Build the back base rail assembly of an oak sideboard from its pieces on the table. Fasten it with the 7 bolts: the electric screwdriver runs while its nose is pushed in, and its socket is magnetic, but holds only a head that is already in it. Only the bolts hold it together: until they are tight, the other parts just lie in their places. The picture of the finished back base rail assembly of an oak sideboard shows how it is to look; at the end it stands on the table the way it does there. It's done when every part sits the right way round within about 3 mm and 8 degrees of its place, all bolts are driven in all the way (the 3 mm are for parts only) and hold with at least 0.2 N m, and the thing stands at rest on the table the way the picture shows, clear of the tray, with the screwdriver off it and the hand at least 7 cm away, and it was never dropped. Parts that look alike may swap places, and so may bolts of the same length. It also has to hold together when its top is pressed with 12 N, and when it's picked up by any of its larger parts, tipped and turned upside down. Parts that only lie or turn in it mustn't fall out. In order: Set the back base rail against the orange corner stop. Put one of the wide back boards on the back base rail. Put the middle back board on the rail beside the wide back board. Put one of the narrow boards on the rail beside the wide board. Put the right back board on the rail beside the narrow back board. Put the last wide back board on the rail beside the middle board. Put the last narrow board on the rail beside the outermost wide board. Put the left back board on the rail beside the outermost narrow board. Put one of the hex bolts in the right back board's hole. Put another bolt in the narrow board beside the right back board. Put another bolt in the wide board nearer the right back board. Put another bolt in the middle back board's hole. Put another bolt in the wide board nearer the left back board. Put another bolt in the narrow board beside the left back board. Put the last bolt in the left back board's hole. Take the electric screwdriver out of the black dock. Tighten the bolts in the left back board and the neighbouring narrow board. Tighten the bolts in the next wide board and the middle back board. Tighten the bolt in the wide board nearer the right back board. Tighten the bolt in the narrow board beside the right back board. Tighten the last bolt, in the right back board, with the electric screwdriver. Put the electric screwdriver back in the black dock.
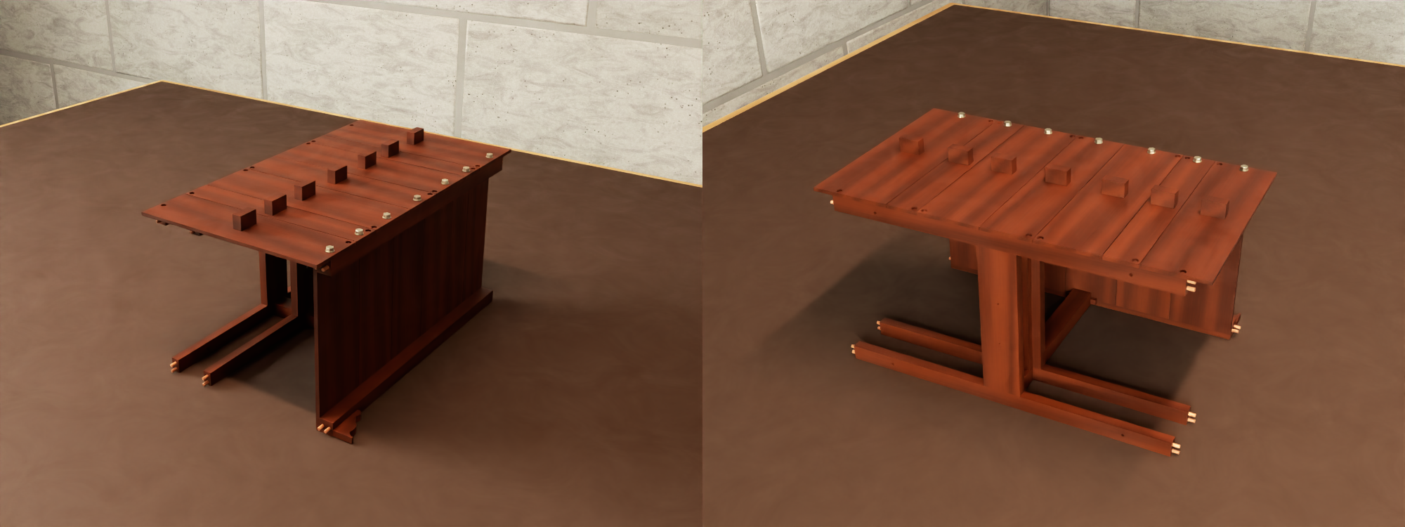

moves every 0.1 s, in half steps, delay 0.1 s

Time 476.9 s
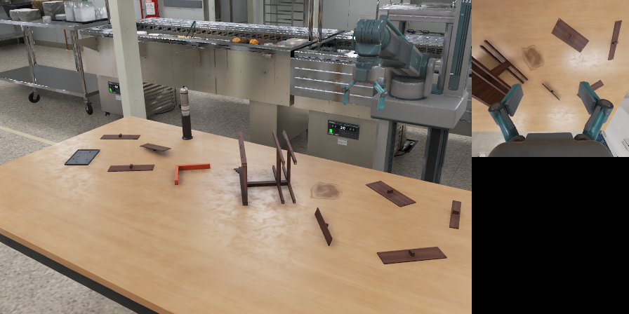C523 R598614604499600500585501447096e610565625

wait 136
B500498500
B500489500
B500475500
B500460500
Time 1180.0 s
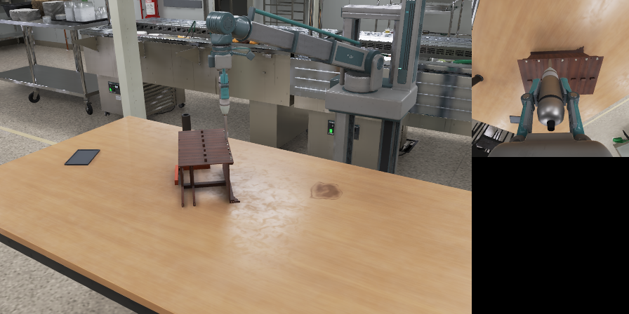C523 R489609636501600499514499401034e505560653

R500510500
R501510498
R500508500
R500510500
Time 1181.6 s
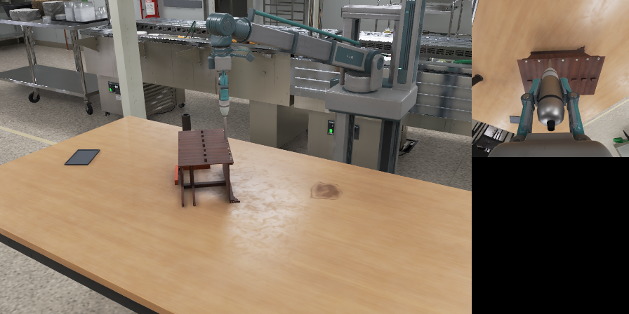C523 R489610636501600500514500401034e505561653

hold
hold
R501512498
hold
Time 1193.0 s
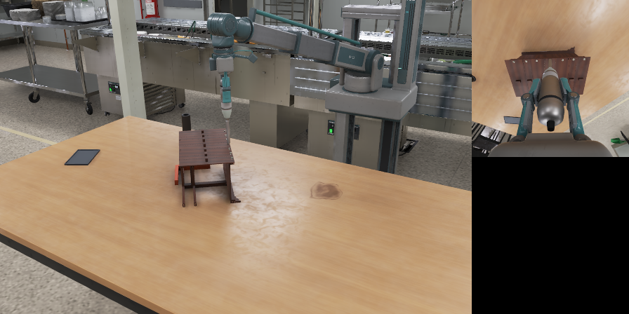C523 R491609624502600499514499401034e506559642

R500510500
hold
R501512502
hold
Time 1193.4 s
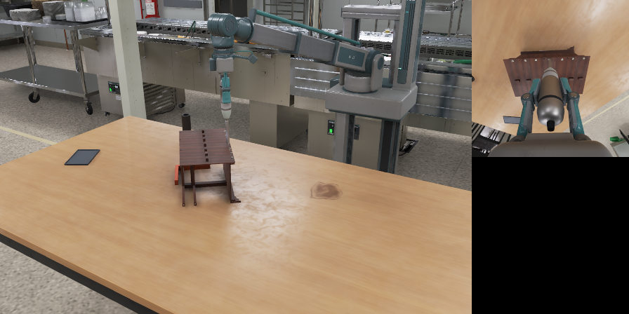C523 R491609624501600498514498401034e506560643

hold
R501510496
R501512498
hold
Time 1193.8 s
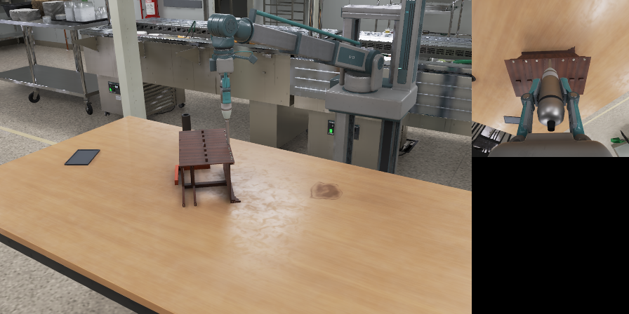C523 R491609624502600499514499401034e506560642

hold
hold
hold
hold
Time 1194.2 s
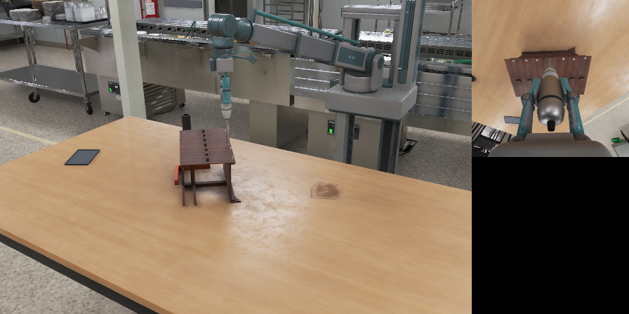C523 R491609625501600499514499401034e506560643

hold
hold
hold
hold
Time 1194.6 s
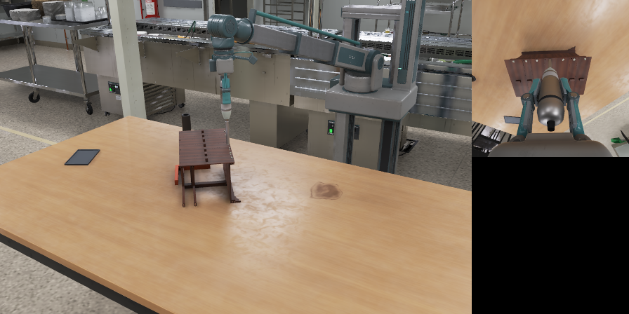C523 R491610624501600500514500401034e506560642

R502510499
R502512499
hold
R501512498
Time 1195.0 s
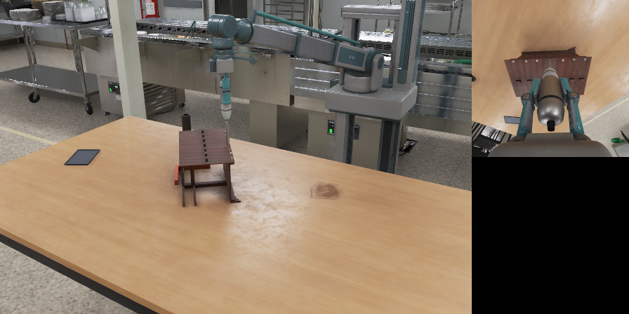C523 R491610624501600500514500401034e506560642

R501512498
hold
R501512498
hold
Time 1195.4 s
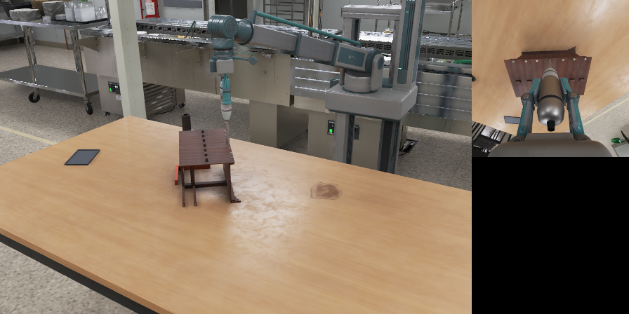C523 R491610624501600500514500401034e506561642

R501514498
hold
hold
hold
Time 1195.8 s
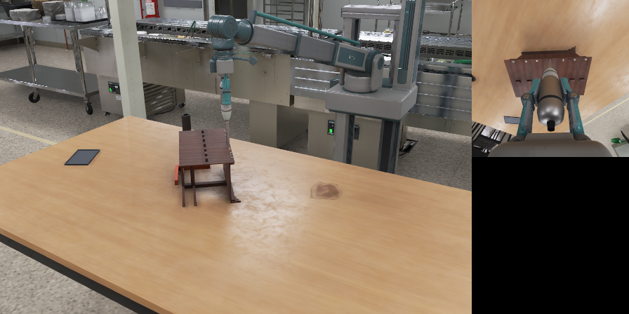C523 R491611624501600500514500401034e506561642

hold
hold
hold
R502514499
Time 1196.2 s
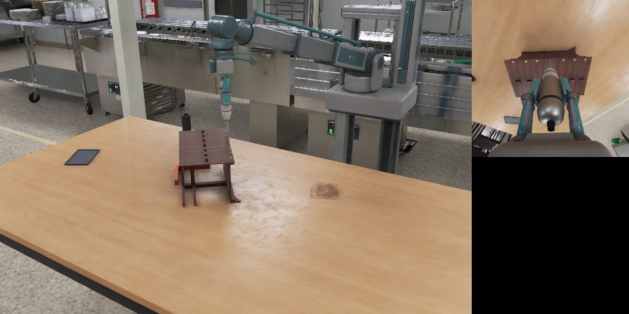C523 R491611624501600500514500401034e506561642

hold
hold
hold
R501514498
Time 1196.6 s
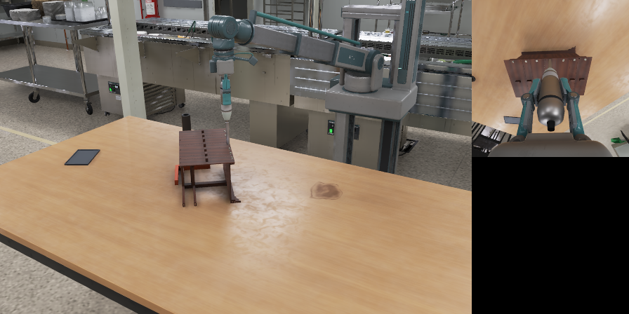C523 R491611624501600500514500401034e507561642

hold
hold
hold
hold
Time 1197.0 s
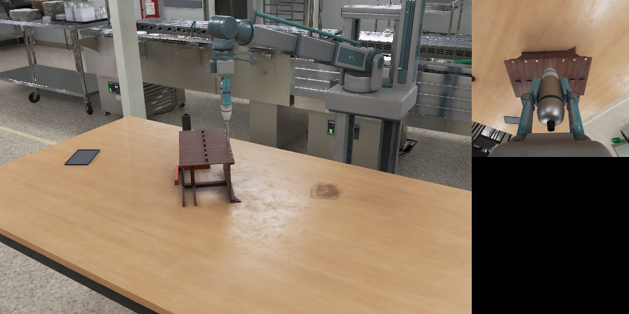C523 R491611624501600500514500401034e507561642

R501514498
hold
hold
hold
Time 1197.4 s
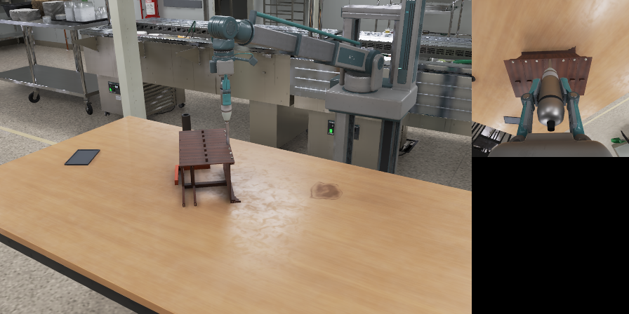C523 R491611624501600500514500401034e507561642

R501514498
hold
hold
hold
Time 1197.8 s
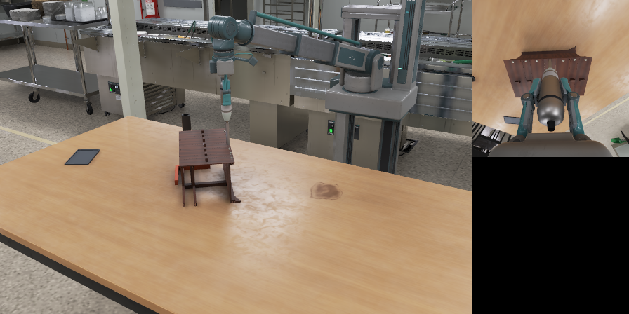C523 R491611624501600500514500401034e506561642

R501514498
hold
hold
hold
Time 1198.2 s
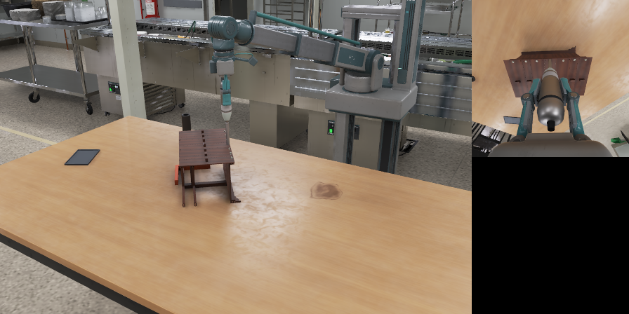C523 R491611624501600500514500401034e507561642

hold
hold
hold
hold
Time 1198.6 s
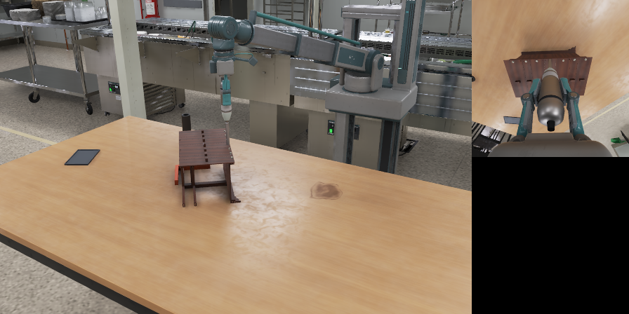C523 R491611624501600500514500401034e506561642

hold
hold
hold
hold
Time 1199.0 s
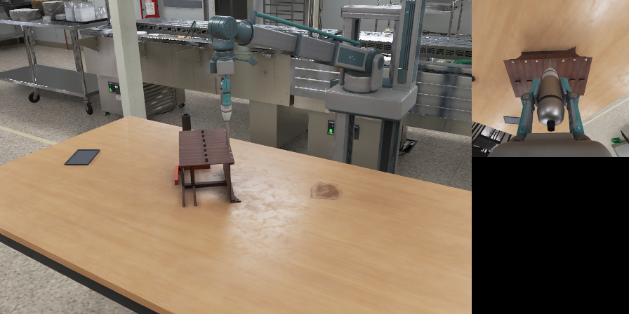C523 R491611624501600500514500401034e507561642

hold
hold
hold
hold
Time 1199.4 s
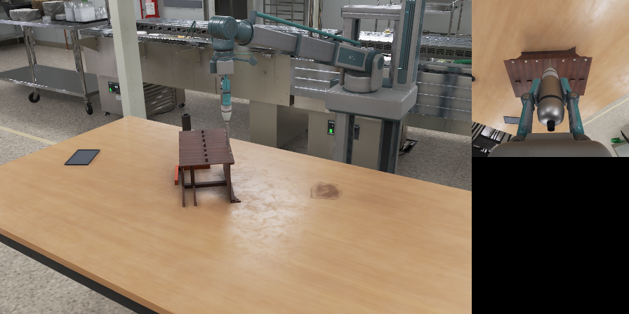C523 R491611624501600500514500401034e507561642

hold
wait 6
R503512497500500500500
R510506495503500505500
R522502490506500514500
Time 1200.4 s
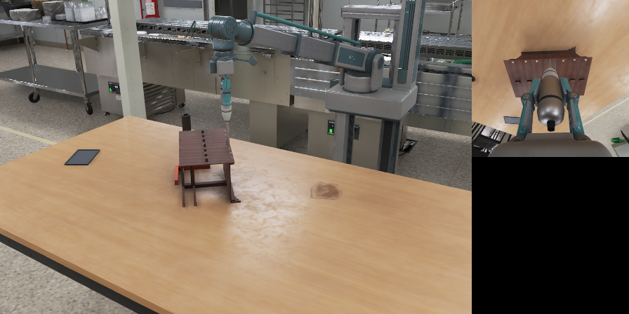C523 R492611624501600500514500401034e507561642

R538502484511500524500
R553506478515500534500
R559514476517500541500
R561518477516500543500
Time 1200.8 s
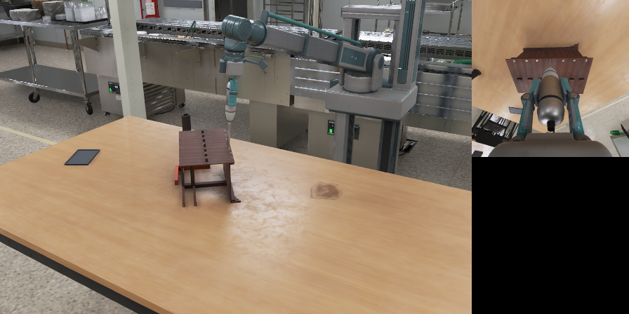C523 R497611622487599506514508401034e517561638

R559522478515500540500
R550520480513500533500
R534512485509502524500
R515502492503500509500
